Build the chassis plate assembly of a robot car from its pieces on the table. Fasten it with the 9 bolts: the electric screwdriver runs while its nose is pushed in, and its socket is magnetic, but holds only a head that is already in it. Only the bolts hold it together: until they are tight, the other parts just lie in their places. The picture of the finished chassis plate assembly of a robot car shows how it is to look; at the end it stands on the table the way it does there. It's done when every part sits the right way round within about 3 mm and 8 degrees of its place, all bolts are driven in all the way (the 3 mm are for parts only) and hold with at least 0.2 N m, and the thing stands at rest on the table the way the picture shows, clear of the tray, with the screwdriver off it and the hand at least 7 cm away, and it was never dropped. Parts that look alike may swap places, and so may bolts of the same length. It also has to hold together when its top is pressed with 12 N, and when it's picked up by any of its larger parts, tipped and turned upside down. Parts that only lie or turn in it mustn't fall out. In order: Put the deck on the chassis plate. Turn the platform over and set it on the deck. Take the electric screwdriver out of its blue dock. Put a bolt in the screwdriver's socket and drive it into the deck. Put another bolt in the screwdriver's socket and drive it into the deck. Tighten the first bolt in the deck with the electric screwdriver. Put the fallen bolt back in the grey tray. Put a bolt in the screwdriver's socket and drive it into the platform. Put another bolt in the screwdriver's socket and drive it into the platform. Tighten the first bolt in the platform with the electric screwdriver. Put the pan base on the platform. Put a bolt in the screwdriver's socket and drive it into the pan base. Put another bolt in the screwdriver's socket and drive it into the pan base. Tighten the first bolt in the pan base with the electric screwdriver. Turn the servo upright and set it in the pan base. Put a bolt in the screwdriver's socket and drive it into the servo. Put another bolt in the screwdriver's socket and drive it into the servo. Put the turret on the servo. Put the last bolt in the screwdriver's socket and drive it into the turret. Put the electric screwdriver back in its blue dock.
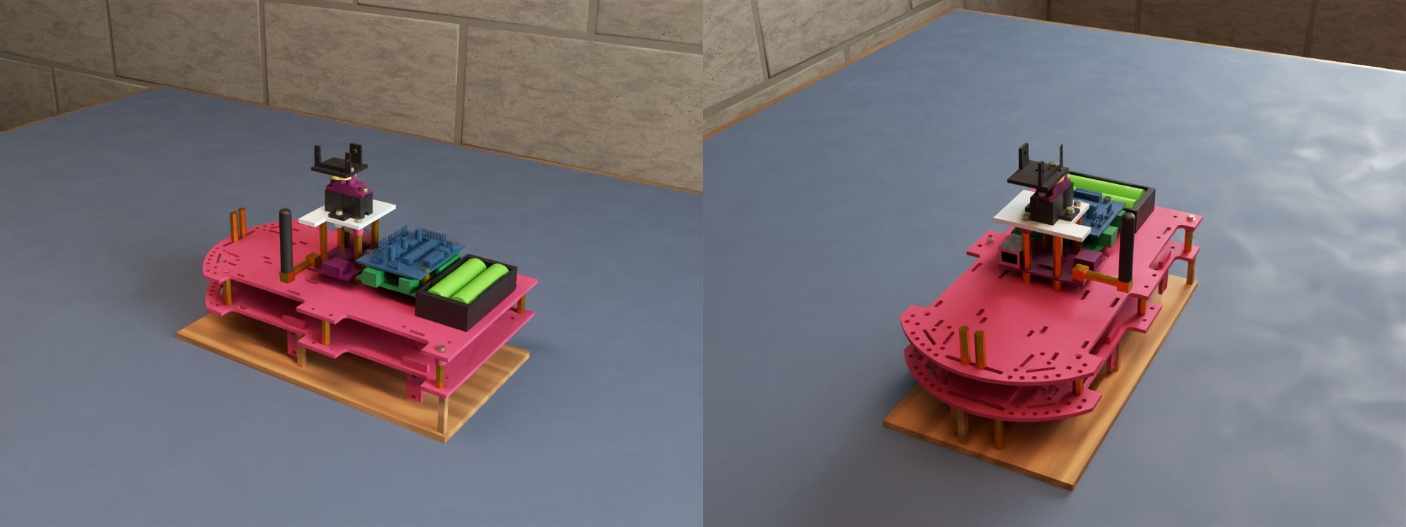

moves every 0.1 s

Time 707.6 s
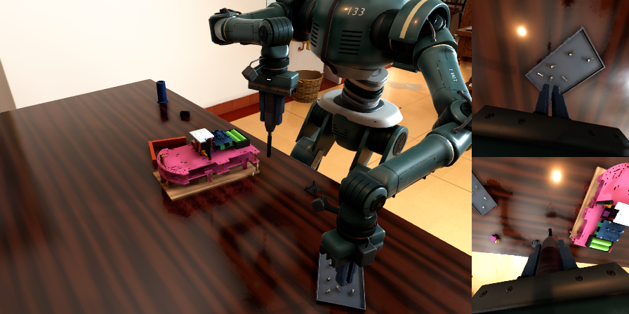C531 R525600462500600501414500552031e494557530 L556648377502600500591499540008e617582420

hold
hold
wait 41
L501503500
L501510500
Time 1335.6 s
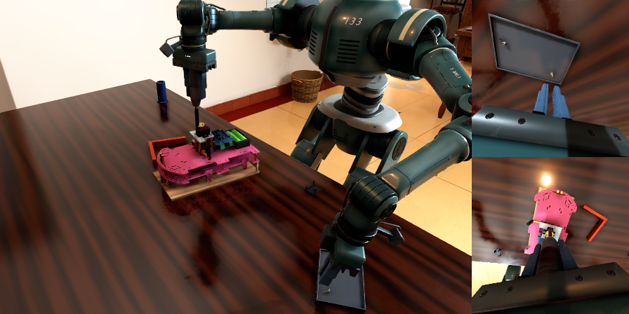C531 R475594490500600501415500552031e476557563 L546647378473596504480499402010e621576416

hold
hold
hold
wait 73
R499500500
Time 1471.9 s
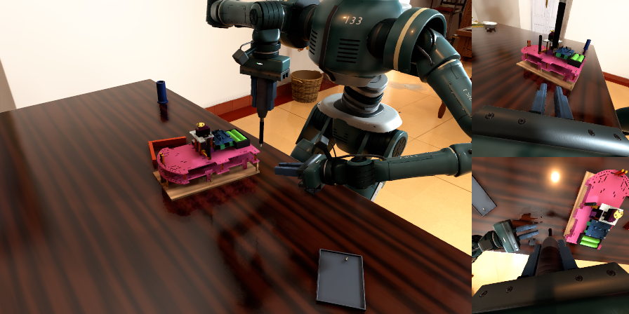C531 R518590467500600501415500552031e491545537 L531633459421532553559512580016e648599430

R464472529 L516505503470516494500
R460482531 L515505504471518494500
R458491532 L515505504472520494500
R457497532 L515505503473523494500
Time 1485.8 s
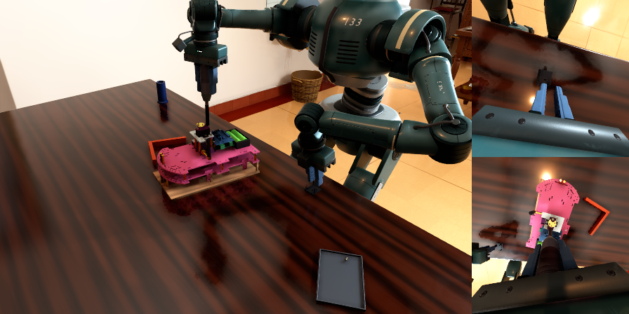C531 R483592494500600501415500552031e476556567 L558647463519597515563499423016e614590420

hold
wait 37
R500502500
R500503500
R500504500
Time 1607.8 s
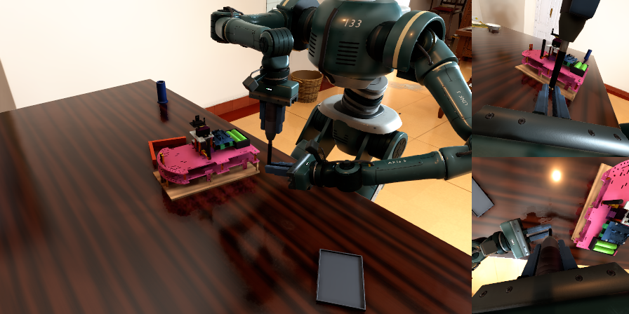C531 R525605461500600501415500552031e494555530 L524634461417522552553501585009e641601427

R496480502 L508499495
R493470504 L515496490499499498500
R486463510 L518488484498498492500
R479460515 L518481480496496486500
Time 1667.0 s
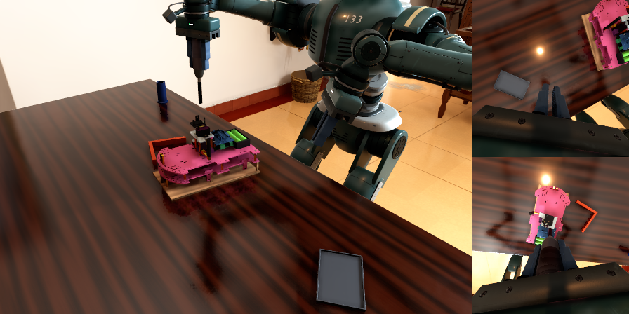C531 R477576497500600501415500552031e477541571 L546596428467594502504500600009e638559416

R481508545
R480509549
R480508550500501499500
R480508550
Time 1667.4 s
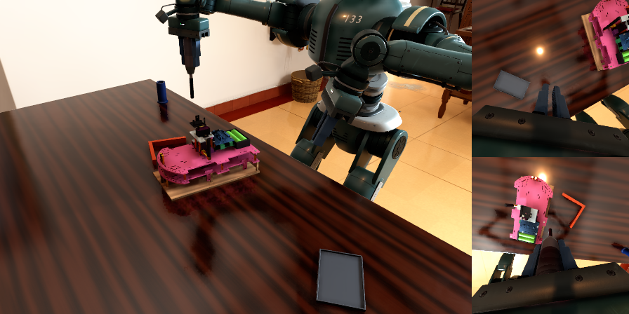C531 R469580518501600500416500554031e476546591 L546596428467594502504500600009e638559416

R480509550501501500500e507507545
R480509550
R480509550500501500500
R480509551500501500500
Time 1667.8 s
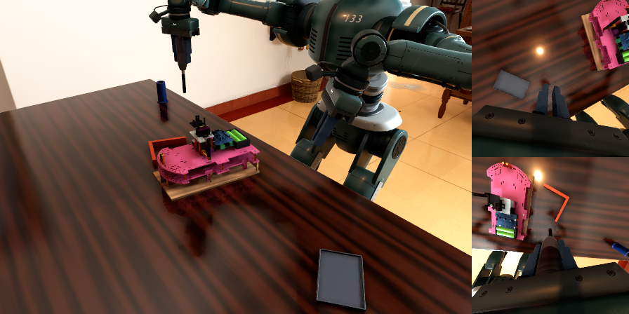C531 R460584540501600501416500555031e480550610 L546596428467594502504500600009e638558416

R480509551
R480508550501501500500
R479507550
R480508551500501500500
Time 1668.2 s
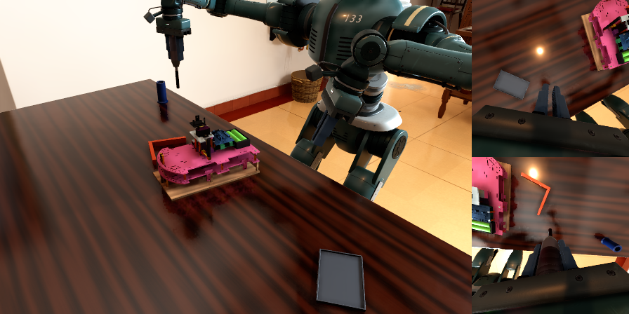C531 R451588561501600501417500556031e487554624 L546596428467594502504500600009e638558416

R481509551
R481508551500501500500
R480508550
R480509550500501501500
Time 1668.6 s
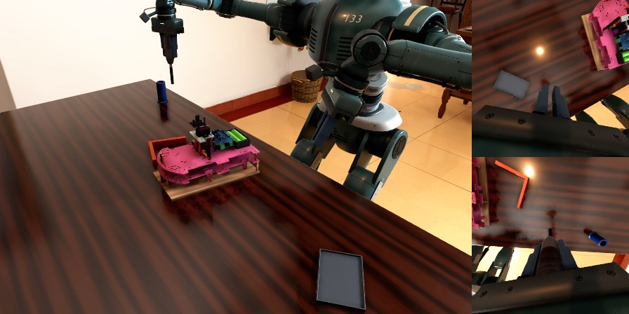C531 R443592584501600500418501557031e494557634 L546596428467594502504500600009e638558416

R480510550501501501500
R481509551501501500500
R481508550500501500500
R480508550
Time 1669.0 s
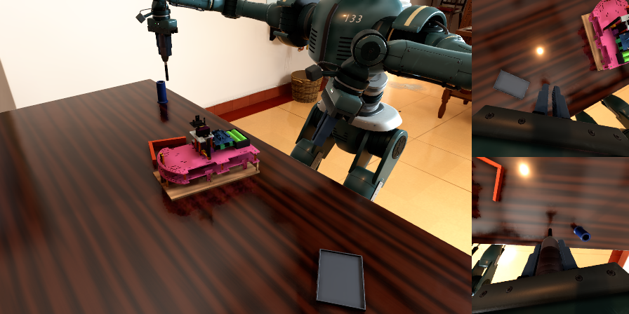C531 R434597605501600500418501558031e499558639 L546596428467594502504500600009e638558416

R479508550500501501500
R479507550
R480507547501501500500
R483507540501501500500
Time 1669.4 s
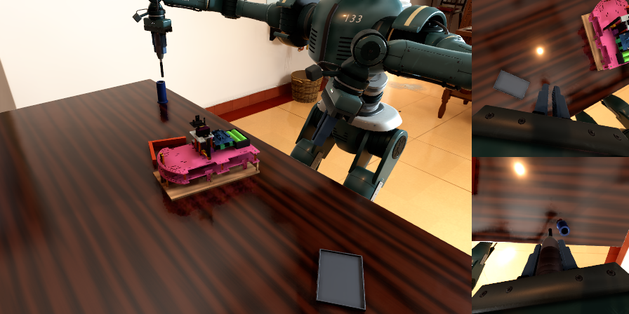C531 R425600627501600500419501559031e498558638 L546596428467594502504500600009e638558416

R486505531
R490503522
R494502512
R498500504
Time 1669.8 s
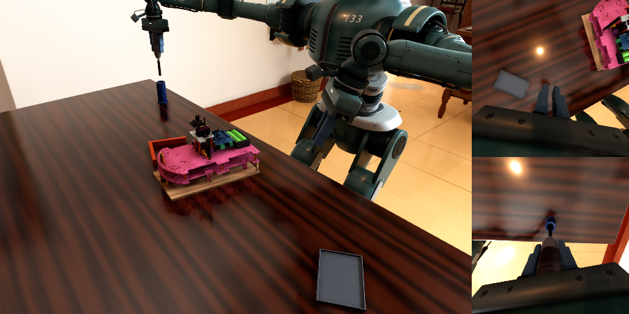C531 R421602638501600501420500559031e495558635 L546596428467594502504500600009e638558416

R499499500
hold
hold
hold
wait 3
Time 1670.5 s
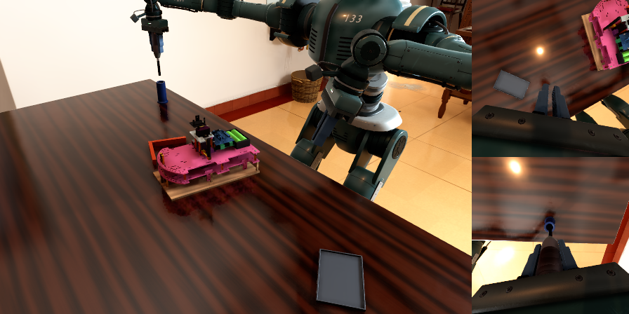C531 R421602638501600501419500559031e494558635 L546596428467594502504500600009e638558416

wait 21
R501502500
R500510499
R500519499
R500524499
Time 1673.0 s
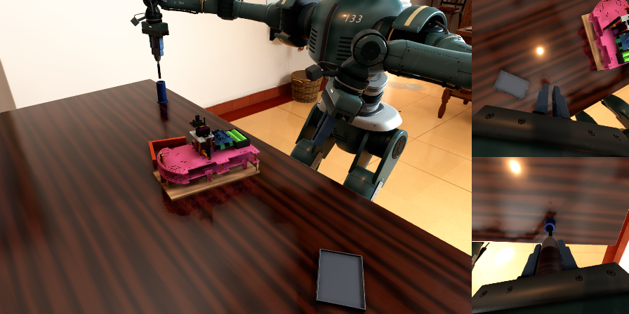C531 R421607637501600501419500559031e495559635 L546596428467594502504500600009e638558416

R500527500
R500527500
R500527499
R500527499
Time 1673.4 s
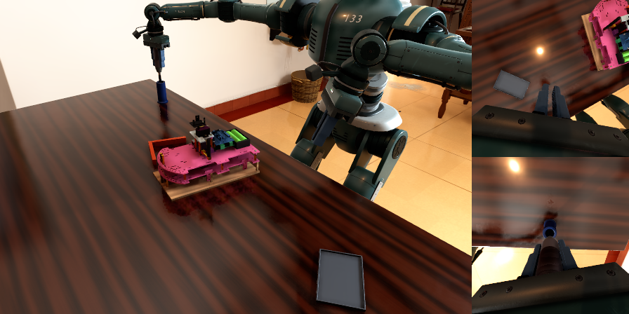C531 R421619637501600501419500559031e495560635 L546596428467594502504500600009e638558416

R500526500
R500520501
R499512500
R500505500
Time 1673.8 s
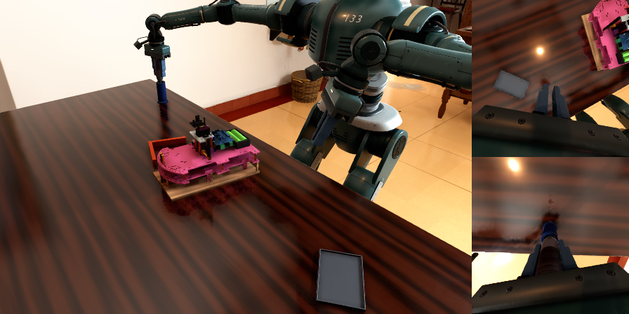C531 R421628637501600501419500559031e494562634 L546596428467594502504500600009e638558416

hold
hold
hold
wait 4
R500500500
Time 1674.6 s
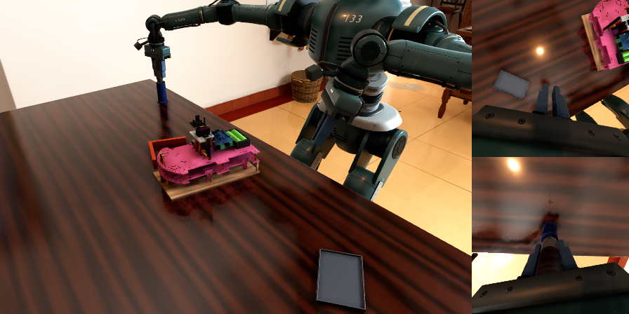C531 R421629637501600501419500559031e494562634 L546596428467594502504500600009e638558416

R500502500
R500504500
R500504499
R500503500
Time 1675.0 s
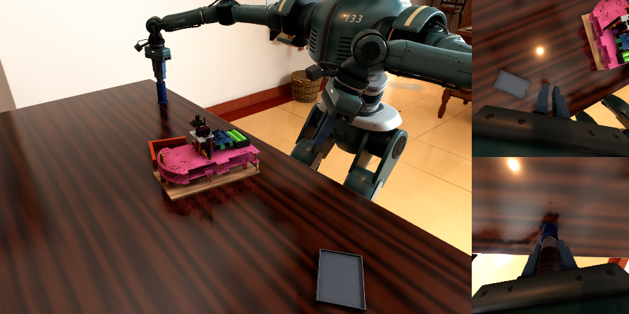C531 R421631637501600501419500559031e494563634 L547596428467594502504500600009e638558416

R499503500
R499499500
hold
hold
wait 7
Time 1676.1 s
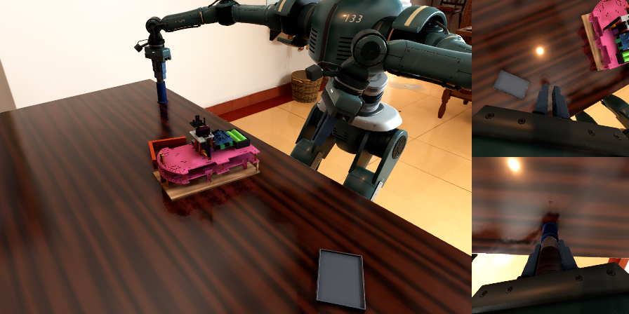C531 R421631637501600501419501559031e494563634 L546596428467594502504500600009e638558416

R499500500500501501519
hold
hold
hold
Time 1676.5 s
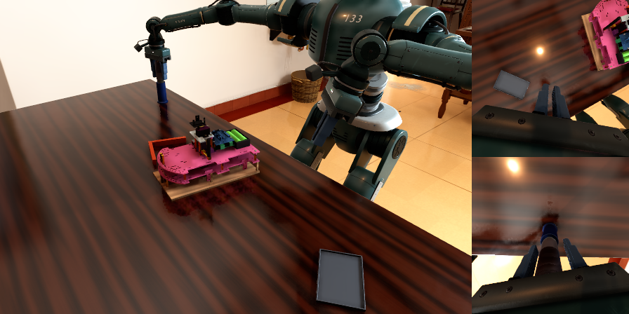C531 R421631637500600501420500560050e494563634 L546596428467594502504500600009e638558416

hold
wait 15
R500498500
R500492500
R500485500
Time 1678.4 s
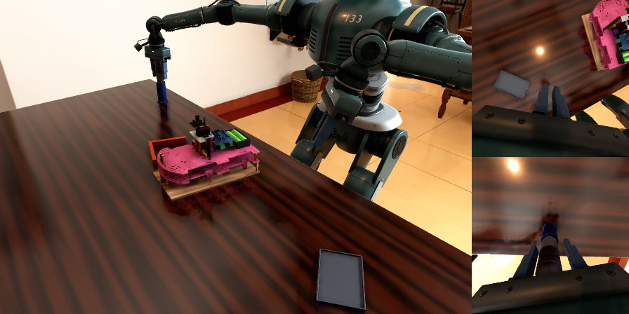C531 R421629637500600501420500560050e494562634 L546596428467594502504500600009e638558416

R500478500
R500473500
R500466500
R500462500
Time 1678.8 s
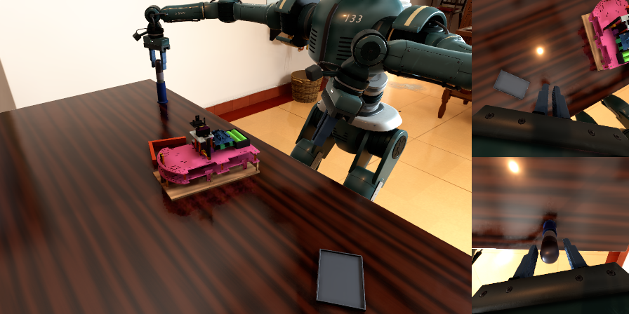C531 R421618637500600501420500560050e495560635 L546596428467594502504500600009e638558416

R500465500
R500471500
R499479500
R500487500
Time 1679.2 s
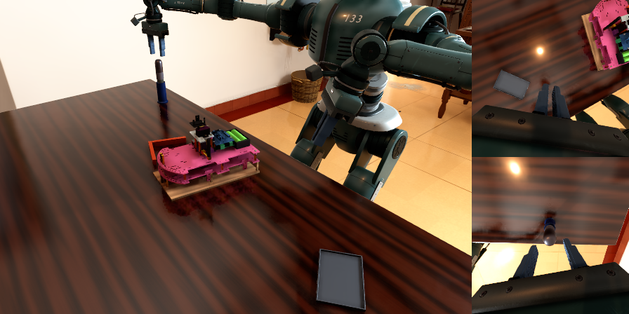C531 R421605637500600501420500560050e495559635 L546596428467594502504500600009e638558416

R500494500
hold
hold
hold
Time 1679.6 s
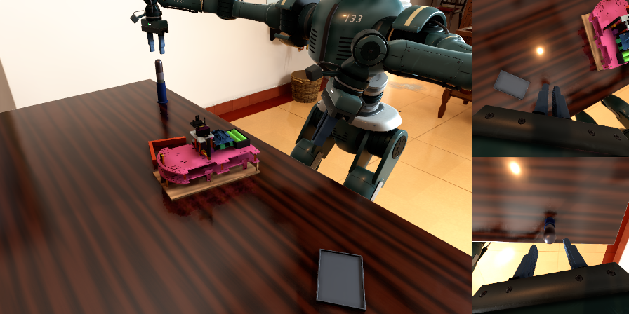C531 R421603637500600501420500560050e494558635 L546596428467594502504500600009e638558416

hold
hold
hold
hold
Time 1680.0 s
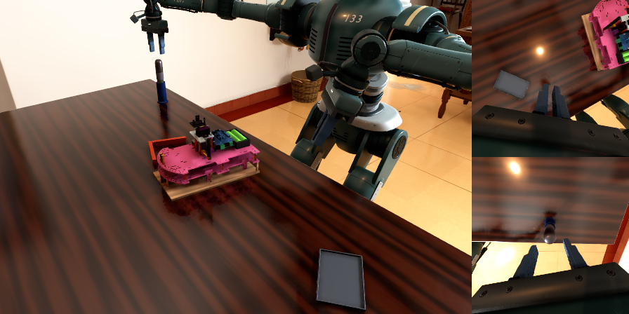C531 R421603637500600501420500560050e494558635 L546596428467594502504500600009e638558416

hold
hold
hold
hold
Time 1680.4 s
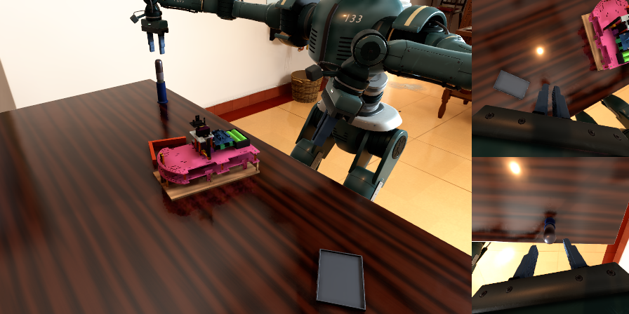C531 R421603637500600501420500560050e494558635 L546596428467594502504500600009e638558416

done
